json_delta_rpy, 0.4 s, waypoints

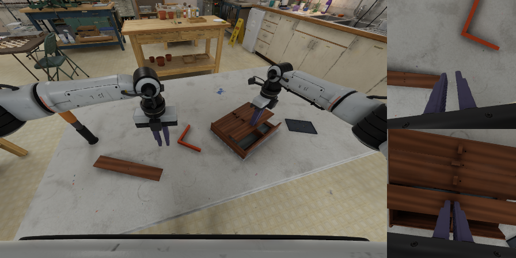R 598 -305 97, 0 0 -100, 61 -79 0, 7. L 440 120 147, -1 1 -100, 9 -100 -1, 19. Base. Head 0 50. Camera 147 0 579, 64 0 -77, 0 -100 0

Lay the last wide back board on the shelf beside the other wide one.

{"right": {"position": {"x": 1.5, "y": -0.7, "z": -14.3}, "rotation": {"roll": -0.5, "pitch": 0.0, "yaw": 0.0}, "grip": 0.00}, "base": {"forward": -0.1, "left": 0.0, "turn_left": 0.0}}
